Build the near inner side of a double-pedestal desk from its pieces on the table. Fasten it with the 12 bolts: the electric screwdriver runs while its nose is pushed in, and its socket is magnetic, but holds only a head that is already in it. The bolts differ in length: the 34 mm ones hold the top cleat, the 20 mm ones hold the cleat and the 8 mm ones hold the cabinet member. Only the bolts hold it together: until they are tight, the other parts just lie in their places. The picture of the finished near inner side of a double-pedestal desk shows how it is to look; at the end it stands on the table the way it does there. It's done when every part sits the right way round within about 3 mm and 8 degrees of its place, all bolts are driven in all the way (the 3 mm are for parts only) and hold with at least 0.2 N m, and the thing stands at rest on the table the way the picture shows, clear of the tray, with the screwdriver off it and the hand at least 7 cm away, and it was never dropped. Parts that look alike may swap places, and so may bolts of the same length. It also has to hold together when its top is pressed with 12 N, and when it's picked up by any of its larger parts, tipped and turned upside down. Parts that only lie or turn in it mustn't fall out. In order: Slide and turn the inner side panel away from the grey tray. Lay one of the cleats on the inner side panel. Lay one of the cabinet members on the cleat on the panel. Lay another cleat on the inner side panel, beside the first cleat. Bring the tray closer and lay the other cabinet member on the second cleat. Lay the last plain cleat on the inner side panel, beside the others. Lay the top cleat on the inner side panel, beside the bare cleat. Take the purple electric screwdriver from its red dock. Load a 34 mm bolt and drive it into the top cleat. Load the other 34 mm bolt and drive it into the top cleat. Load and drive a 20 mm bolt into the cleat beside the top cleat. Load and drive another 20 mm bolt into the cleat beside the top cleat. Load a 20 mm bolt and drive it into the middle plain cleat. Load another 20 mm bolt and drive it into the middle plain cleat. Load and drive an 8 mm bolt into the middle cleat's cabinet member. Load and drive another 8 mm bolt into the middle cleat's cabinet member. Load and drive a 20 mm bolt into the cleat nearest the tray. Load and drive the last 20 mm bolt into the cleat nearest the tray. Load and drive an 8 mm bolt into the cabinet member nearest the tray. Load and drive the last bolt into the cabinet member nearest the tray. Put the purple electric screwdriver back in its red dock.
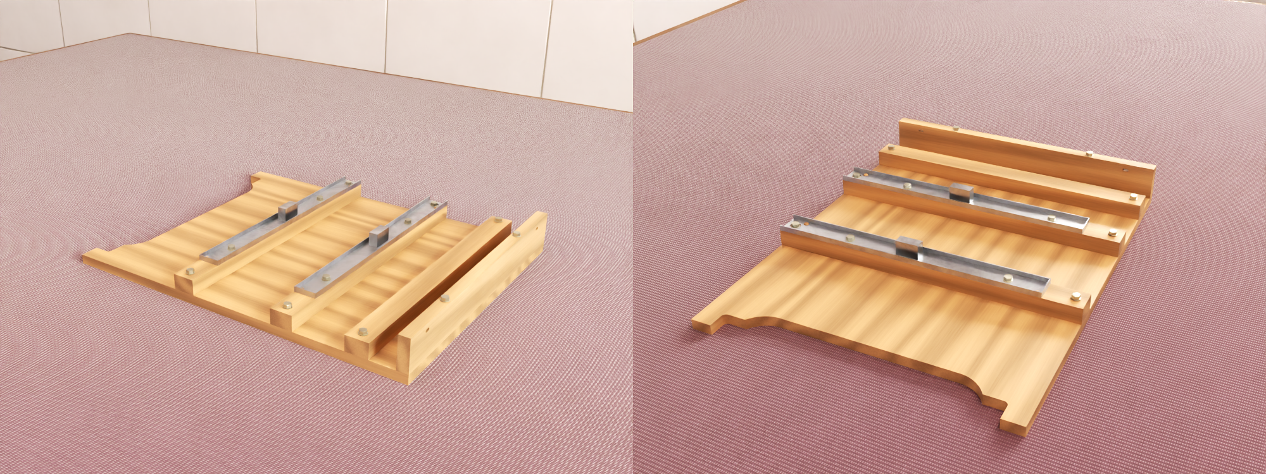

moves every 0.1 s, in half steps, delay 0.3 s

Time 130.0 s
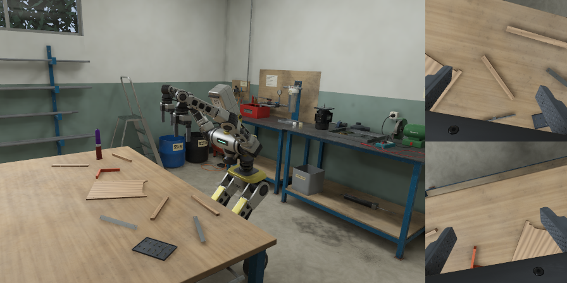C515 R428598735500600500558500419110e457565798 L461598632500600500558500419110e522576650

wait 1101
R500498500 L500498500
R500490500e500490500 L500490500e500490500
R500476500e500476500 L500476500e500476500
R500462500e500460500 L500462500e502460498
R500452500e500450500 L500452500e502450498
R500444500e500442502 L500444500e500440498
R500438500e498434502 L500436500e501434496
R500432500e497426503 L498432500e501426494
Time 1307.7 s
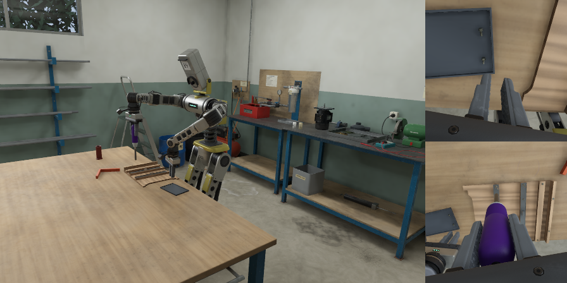C515 R386607688499600500429499570033e401560758 L444669677498600504442496581012e500574651

L500506500500500500500
hold
hold
hold
hold
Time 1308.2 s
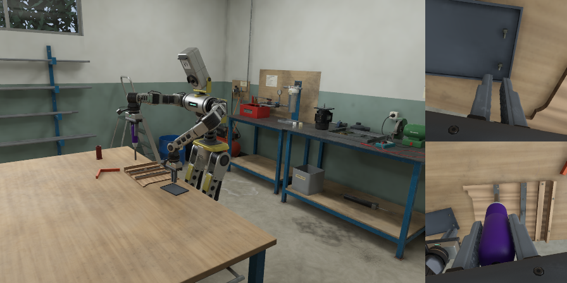C515 R386608688499600500429499570033e401561758 L445675675500600501436500577012e498577652

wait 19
L498502500
L497502497
L491504494503500503500
L488504489505498505500
L487506487506498508500
L485506486506500508500
L486508489505500507500
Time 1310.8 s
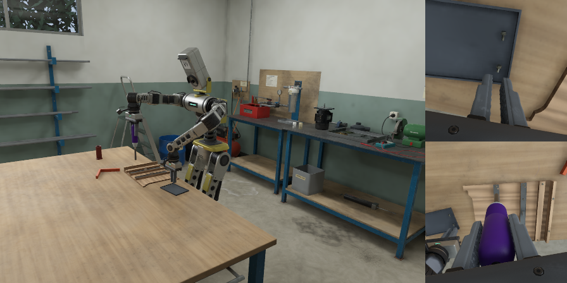C515 R386608688499600500429499570033e401561758 L444675674499600502436498577012e498577652

L490508492503500505500
L495508497503500503500
L498508500
L500506500
L500504500500500500497
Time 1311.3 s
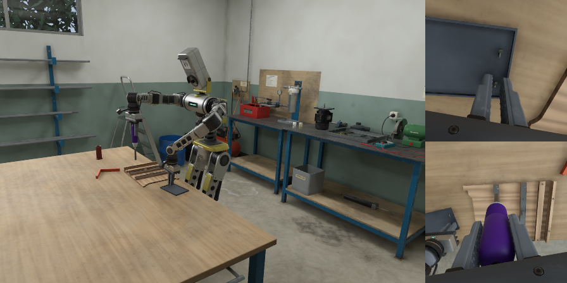C515 R386608688499600500429499570033e401561758 L441677672494600507436491576012e499579652

hold
L502504498500500500497
hold
L502502498
L503502497
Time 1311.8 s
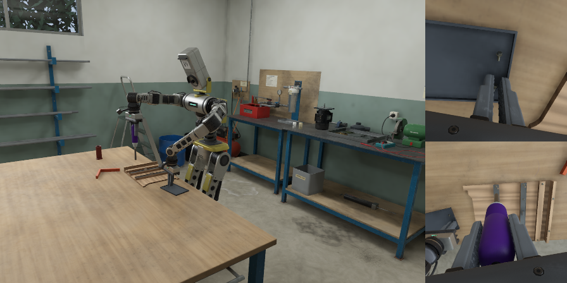C515 R386607688499600500429499570033e401561758 L440678672493599507436490576006e499580652

L503502495
L504502491498500500509
L503500486
L503500488
L502498490500500500514
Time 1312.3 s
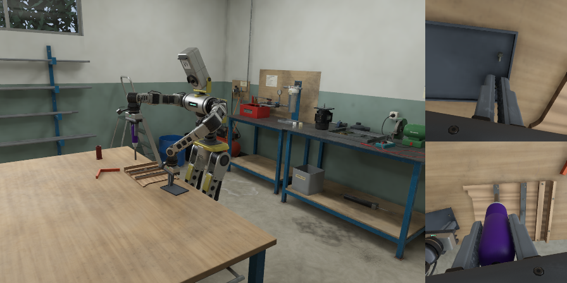C515 R386608688499600500429499570033e401561758 L441679671493599507436490576006e500580652

L501498494500500500504
L498500498500500500497
hold
hold
L502496500
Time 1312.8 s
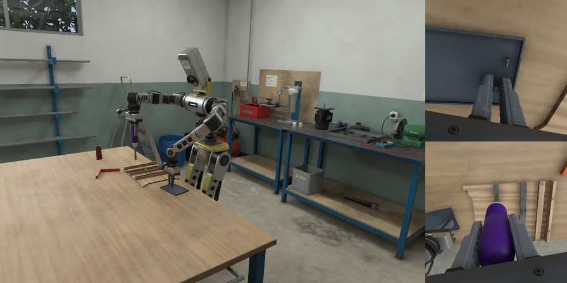C515 R386607688499600500429499570033e401561758 L441678669493600507436490576010e500580652

L502494502
L503490505498500498497
L508486508497500495500
L517486514494500492497
L524490520490500490500
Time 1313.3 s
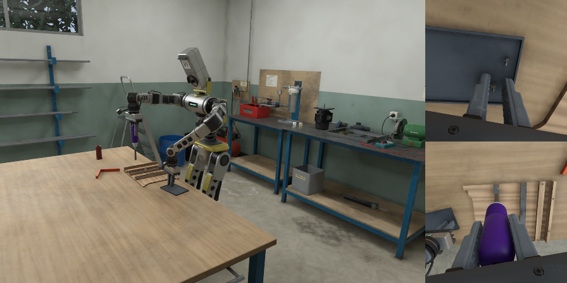C515 R386608688499600500429499570033e401561758 L441677669494600507436491576014e501579652

L520496519490500492500
L510498508
hold
hold
hold
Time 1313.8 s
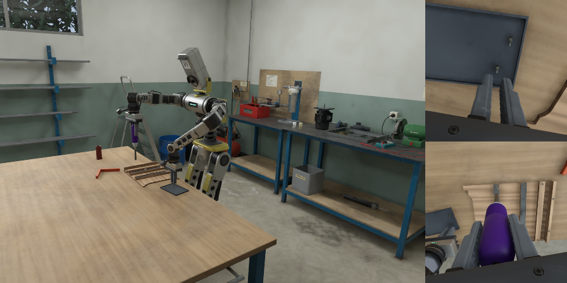C515 R386608688499600500429499570033e401561758 L446675673500600500436500577011e500577652

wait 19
L500502500500496500500
L498504500500490498500
L496508499500484498500
L496512499500478500500
L497512497500480502500
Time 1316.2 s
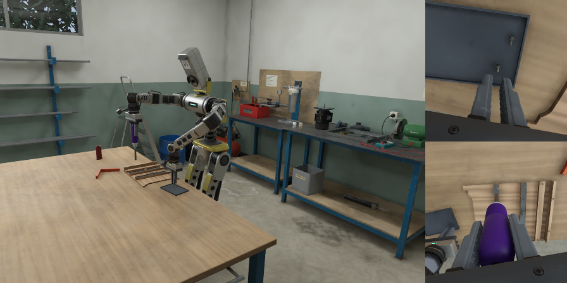C515 R386608688499600500429499570033e401561758 L446675673500600500435500576011e500577652

L498510498500486500500
L500508500500492500500e493500503
L500508502
L500508500
hold
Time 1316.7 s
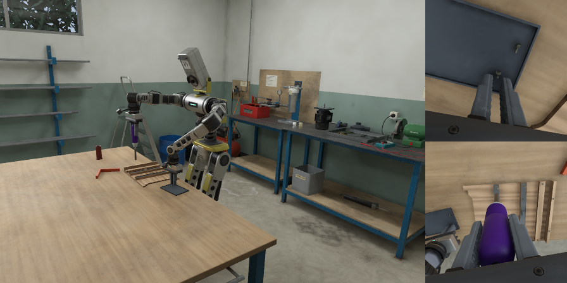C515 R386607688499600500429499570033e401560759 L445678672501600500423500564011e498579652

hold
L500504500500500500488
hold
hold
hold
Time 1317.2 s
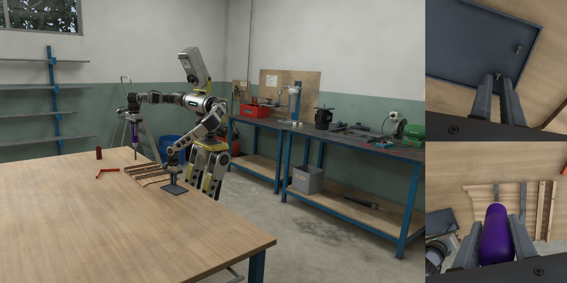C515 R386608688499600500429499570033e401560759 L445679672500600500423500564011e498580652

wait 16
R502498500 L502498500
R506498501 L502492500
R512498503 L498480502502504502500
R517498506 L495468503503508505500
R523500507 L492460506508514510500
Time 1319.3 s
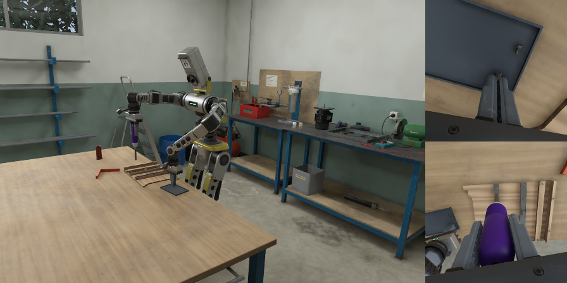C515 R386608688499600500429499570033e400560759 L445679672500600500423500564001e498579652

R529500509 L487454511513524517500
R535500510 L480454516517536524500
R536502512 L475456521521546533500
R536504512 L472464526521552542500
R536502512 L470468532520556548500
